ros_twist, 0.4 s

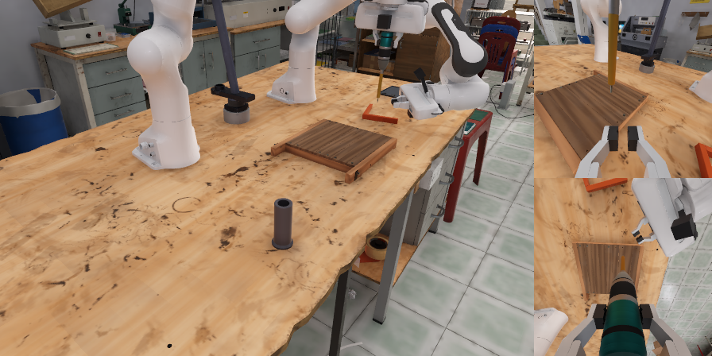R 497 124 324, 0 0 -100, 100 0 0, 35. L 540 176 130, -81 -57 -11, -58 81 9, 10. Camera 935 -1073 560, -51 70 -50, 80 59 0

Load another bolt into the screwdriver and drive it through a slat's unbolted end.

right_twist: {linear: {x: -0.061, y: -0.008, z: -0.156}, angular: {x: 0.00, y: 0.00, z: 0.00}}
right_gripper: {position: 0.000}
left_twist: {linear: {x: -0.084, y: 0.205, z: -0.024}, angular: {x: 0.76, y: 0.27, z: 0.82}}
left_gripper: {position: 0.010}
